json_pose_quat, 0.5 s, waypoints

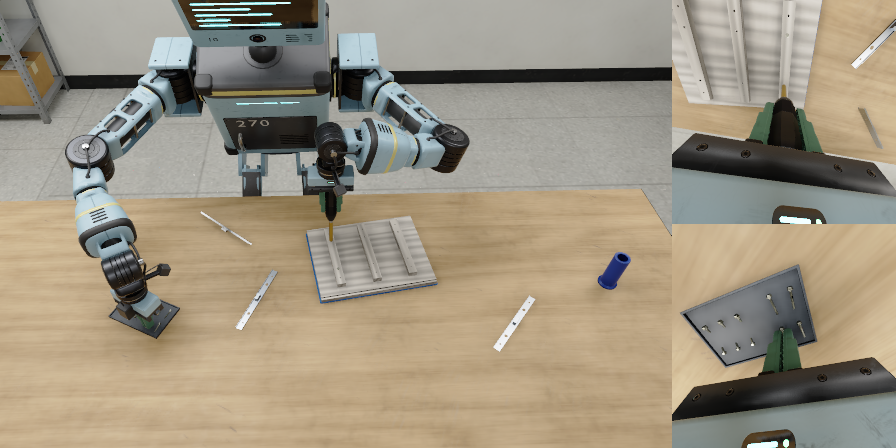R 635 -301 776, 0 0 -100, 55 84 0, 2. L 403 161 928, 0 0 -100, -1 -100 0, 29. Base. Camera 1349 127 1871, -68 3 -73, 5 100 0
{"right": {"position": [0.635, -0.301, 0.776], "rotation": [0.002, 0.287, 0.958, 0.000], "gripper": 0.002}, "left": {"position": [0.403, 0.161, 0.928], "rotation": [0.000, -1.000, 0.006, 0.000], "gripper": 0.029}, "base": [0.000, 0.000, 0.000]}

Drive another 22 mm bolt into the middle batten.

{"right": {"position": [0.613, -0.267, 0.821], "rotation": [-0.022, 0.348, 0.936, 0.054], "gripper": 0.000}, "left": {"position": [0.403, 0.161, 0.923], "rotation": [0.003, -1.000, 0.006, -0.003], "gripper": 0.000}}
